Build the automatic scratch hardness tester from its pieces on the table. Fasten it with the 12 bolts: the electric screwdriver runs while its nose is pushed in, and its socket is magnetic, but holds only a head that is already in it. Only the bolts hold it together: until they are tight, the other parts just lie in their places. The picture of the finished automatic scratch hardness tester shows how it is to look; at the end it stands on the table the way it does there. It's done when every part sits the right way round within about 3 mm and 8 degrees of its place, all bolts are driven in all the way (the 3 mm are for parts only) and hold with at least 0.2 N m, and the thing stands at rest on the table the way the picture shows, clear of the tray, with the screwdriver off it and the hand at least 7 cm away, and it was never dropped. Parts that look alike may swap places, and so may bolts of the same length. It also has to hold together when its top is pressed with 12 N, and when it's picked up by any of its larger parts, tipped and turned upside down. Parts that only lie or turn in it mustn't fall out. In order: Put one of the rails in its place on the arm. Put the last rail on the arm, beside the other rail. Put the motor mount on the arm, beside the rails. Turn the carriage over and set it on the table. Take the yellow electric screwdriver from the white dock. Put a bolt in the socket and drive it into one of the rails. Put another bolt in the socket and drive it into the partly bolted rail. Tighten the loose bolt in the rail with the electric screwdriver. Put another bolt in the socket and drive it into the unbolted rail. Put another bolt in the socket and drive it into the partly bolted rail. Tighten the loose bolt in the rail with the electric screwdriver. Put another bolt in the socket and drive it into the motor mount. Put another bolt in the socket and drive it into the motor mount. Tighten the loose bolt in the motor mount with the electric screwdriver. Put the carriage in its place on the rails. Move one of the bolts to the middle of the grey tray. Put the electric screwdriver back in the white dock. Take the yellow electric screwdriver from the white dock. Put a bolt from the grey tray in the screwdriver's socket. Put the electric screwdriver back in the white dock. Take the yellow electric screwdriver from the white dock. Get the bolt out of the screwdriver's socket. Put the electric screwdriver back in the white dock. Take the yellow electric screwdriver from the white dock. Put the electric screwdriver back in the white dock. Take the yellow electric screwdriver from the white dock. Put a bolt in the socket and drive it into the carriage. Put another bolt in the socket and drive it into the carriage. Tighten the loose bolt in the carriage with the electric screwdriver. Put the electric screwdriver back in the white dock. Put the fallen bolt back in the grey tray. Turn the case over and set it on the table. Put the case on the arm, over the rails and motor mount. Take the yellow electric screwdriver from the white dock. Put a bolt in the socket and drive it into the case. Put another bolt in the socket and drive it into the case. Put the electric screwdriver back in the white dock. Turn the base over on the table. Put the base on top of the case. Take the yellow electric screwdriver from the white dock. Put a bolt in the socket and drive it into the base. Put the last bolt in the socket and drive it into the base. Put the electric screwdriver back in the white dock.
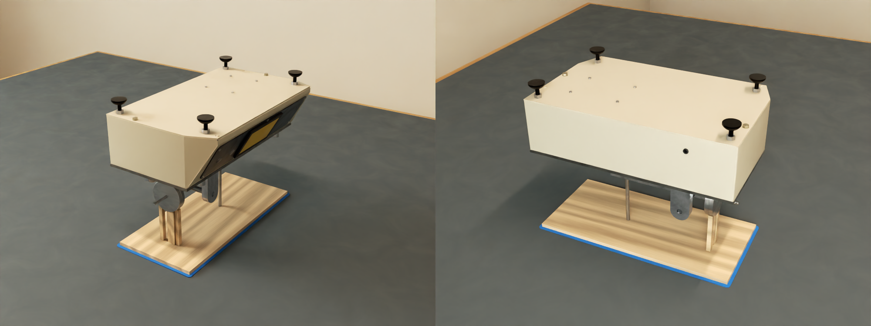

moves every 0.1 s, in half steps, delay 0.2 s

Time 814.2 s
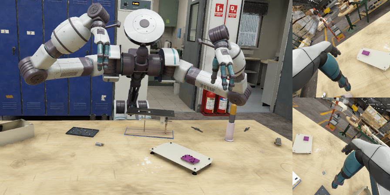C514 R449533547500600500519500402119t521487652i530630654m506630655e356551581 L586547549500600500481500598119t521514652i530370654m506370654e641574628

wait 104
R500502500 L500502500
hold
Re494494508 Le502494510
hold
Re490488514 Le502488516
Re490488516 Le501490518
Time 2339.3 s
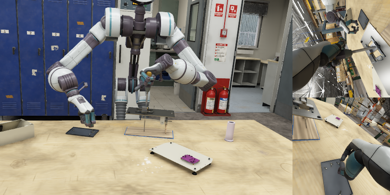C514 R429616565510599508567500426000t524546633i527571635m509555593e355568679 L508561579520541411596508525000t584382598i531459585m507459573e607570701

hold
hold
hold
hold
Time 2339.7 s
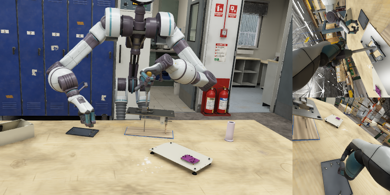C514 R429616565510599508567500426000t524546633i527571635m509555593e355568679 L508561579520541411596508525000t584382598i531459585m507459573e607570701

hold
hold
hold
hold
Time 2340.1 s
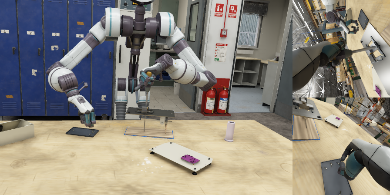C514 R429616565510599508567500426000t524546633i527571635m509555593e355568679 L508561579520541411596508525000t584382598i531459585m507459573e607570701

hold
hold
hold
hold
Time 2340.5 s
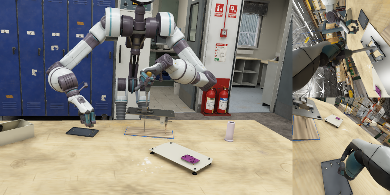C514 R429616565510599508567500426000t524546633i527571635m509555593e355568679 L508561579520541411596508525000t584382598i531459585m507459573e607570701

hold
hold
hold
hold
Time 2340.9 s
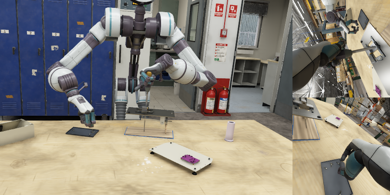C514 R429616565510599508567500426000t524546633i527571635m509555593e355568679 L508561579520541411596508525000t584382598i531459585m507459573e607570701

hold
hold
hold
hold
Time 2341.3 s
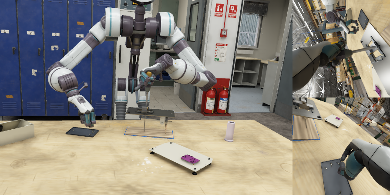C514 R429616565510599508567500426000t524546633i527571635m509555593e355568679 L508561579520541411596508525000t584382598i531459585m507459573e607570701

hold
hold
hold
hold
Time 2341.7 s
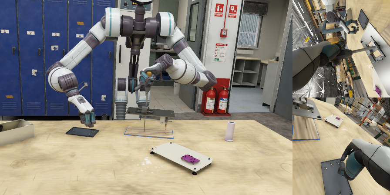C514 R429616565510599508567500426000t524546633i527571635m509555593e355568679 L508561579520541411596508525000t584382598i531459585m507459573e607570701

hold
hold
hold
hold
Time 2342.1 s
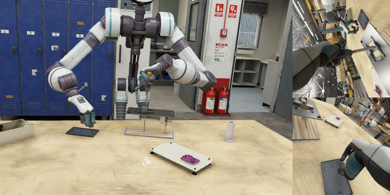C514 R429616565510599508567500426000t524546633i527571635m509555593e355568679 L508561579520541411596508525000t584382598i531459585m507459573e607570701

hold
hold
hold
hold
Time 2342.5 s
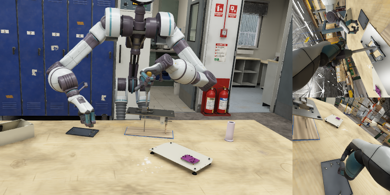C514 R429616565510599508567500426000t524546633i527571635m509555593e355568679 L508561579520541411596508525000t584382598i531459585m507459573e607570701

hold
hold
hold
hold
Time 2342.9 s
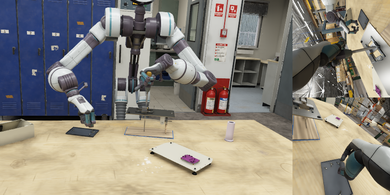C514 R429616565510599508567500426000t524546633i527571635m509555593e355568679 L508561579520541411596508525000t584382598i531459585m507459573e607570701

hold
hold
hold
hold
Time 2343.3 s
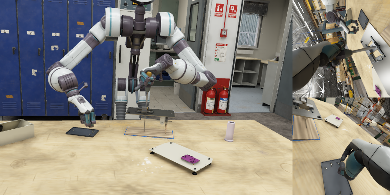C514 R429616565510599508567500426000t524546633i527571635m509555593e355568679 L508561579520541411596508525000t584382598i531459585m507459573e607570701

hold
hold
hold
hold
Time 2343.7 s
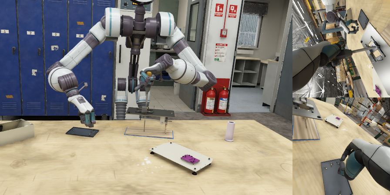C514 R429616565510599508567500426000t524546633i527571635m509555593e355568679 L508561579520541411596508525000t584382598i531459585m507459573e607570701

hold
hold
hold
hold
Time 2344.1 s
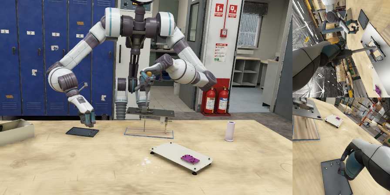C514 R429616565510599508567500426000t524546633i527571635m509555593e355568679 L508561579520541411596508525000t584382598i531459585m507459573e607570701

hold
hold
hold
hold
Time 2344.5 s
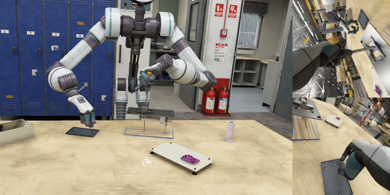C514 R429616565510599508567500426000t524546633i527571635m509555593e355568679 L508561579520541411596508525000t584382598i531459585m507459573e607570701

Li501499494
hold
hold
hold
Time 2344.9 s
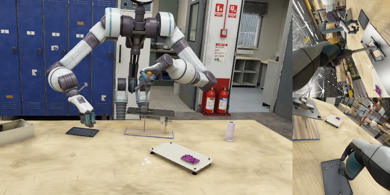C514 R429616565510599508567500426000t524546633i527571635m509555593e355568679 L508560579520541411596508525000t584382598i531460585m507459573e607570701

hold
hold
hold
hold
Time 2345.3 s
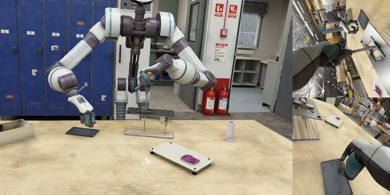C514 R429616565510599508567500426000t524546633i527571635m509555593e355568679 L508561579520541411596508525000t584382598i531460585m507459573e607570701

hold
hold
hold
hold
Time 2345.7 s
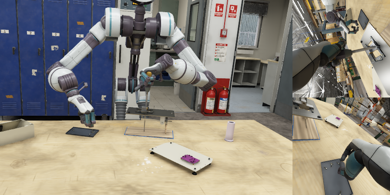C514 R429616565510599508567500426000t524546633i527571635m509555593e355568679 L508561579520541411596508525000t584382598i531460585m507459573e607570701

hold
hold
hold
hold
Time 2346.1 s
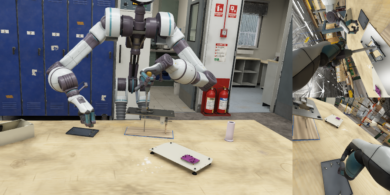C514 R429616565510599508567500426000t524546633i527571635m509555593e355568679 L508561579520541411596508525000t584382598i531460585m507459573e607570701

hold
hold
hold
hold
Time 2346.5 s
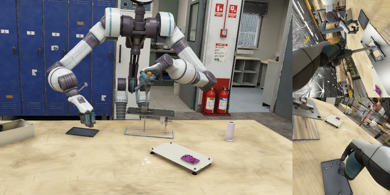C514 R429616565510599508567500426000t524546633i527571635m509555593e355568679 L508561579520541411596508525000t584382598i531460585m507459573e607570701

hold
hold
hold
hold
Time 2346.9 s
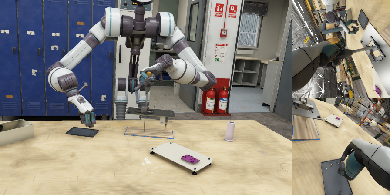C514 R429616565510599508567500426000t524546633i527571635m509555593e355568679 L508561579520541411596508525000t584382598i531460585m507459573e607570701

hold
hold
hold
hold
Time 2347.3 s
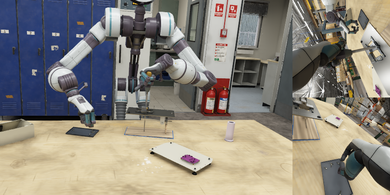C514 R429616565510599508567500426000t524546633i527571635m509555593e355568679 L508561579520541411596508525000t584382598i531460585m507459573e607570701

hold
hold
hold
hold
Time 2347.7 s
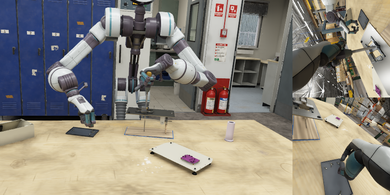C514 R429616565510599508567500426000t524546633i527571635m509555593e355568679 L508561579520541411596508525000t584382598i531460585m507459573e607570701

hold
hold
hold
hold
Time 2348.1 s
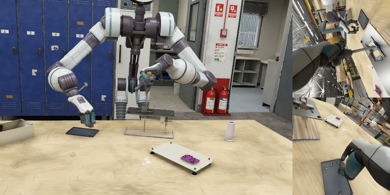C514 R429616565510599508567500426000t524546633i527571635m509555593e355568679 L508561579520541411596508525000t584382598i531460585m507459573e607570701

hold
hold
hold
hold
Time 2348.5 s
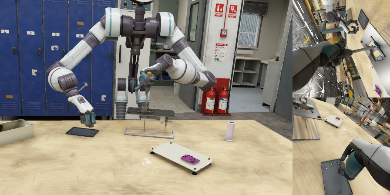C514 R429616565510599508567500426000t524546633i527571635m509555593e355568679 L508561579520541411596508525000t584382598i531460585m507459573e607570701

hold
hold
hold
hold
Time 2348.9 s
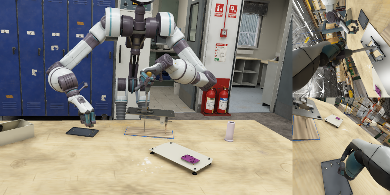C514 R429616565510599508567500426000t524546633i527571635m509555593e355568679 L508561579520541411596508525000t584382598i531460585m507459573e607570701

hold
hold
hold
hold
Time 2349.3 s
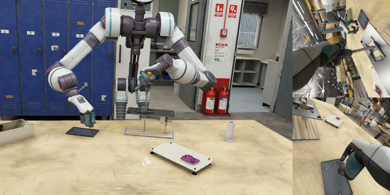C514 R429616565510599508567500426000t524546633i527571635m509555593e355568679 L508561579520541411596508525000t584382598i531460585m507459573e607570701

hold
hold
hold
hold
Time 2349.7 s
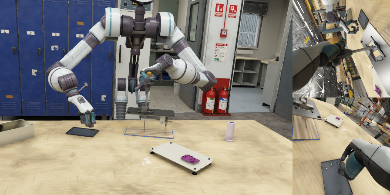C514 R429616565510599508567500426000t524546633i527571635m509555593e355568679 L508561579520541411596508525000t584382598i531460585m507459573e607570701

hold
hold
hold
hold
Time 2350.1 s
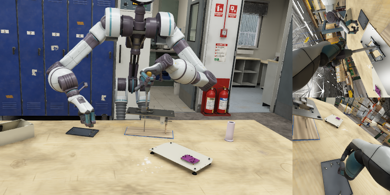C514 R429616565510599508567500426000t524546633i527571635m509555593e355568679 L508561579520541411596508525000t584382598i531460585m507459573e607570701

hold
hold
hold
hold
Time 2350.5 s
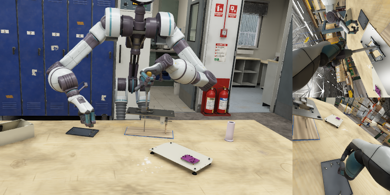C514 R429616565510599508567500426000t524546633i527571635m509555593e355568679 L508561579520541411596508525000t584382598i531460585m507459573e607570701

hold
hold
hold
hold
